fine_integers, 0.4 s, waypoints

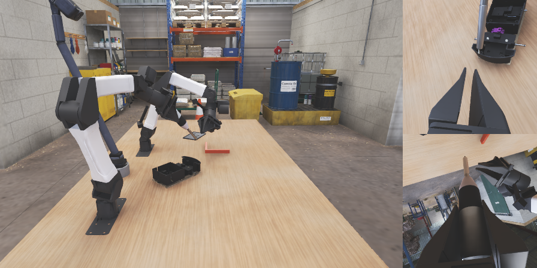R 261 3 252, 77 43 -48, -37 90 20, 36. L 377 106 166, -9 -79 -61, -74 46 -50, 12. Camera 368 -1014 498, 0 96 -30, 100 -1 -1
26140,251,25164,-2846,20822,4530,3609,37690,10607,16635,9534,-22945,10787,1225

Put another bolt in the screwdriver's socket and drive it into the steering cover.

26862,-1839,24687,-4798,21641,3741,2609,37678,10596,16621,9490,-22973,10803,1256
